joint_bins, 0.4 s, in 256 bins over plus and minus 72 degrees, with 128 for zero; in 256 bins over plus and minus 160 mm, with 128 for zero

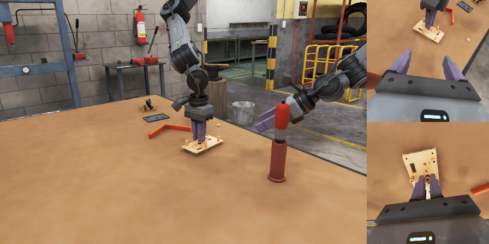R joints 47 4 -101 63 -57 -31 -48, 352 7 40, 0 0 -100, 20 -98 0, 15. L joints 9 61 -94 104 27 3 -149, 222 176 115, 49 -66 -57, -80 -60 0, 80. Torso joints 616. Base. Camera 819 714 400, -47 -82 -33, -86 51 -4

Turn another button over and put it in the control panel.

127 126 127 123 131 129 125 37 128 128 128 128 128 128 128 217 128 128 128 128
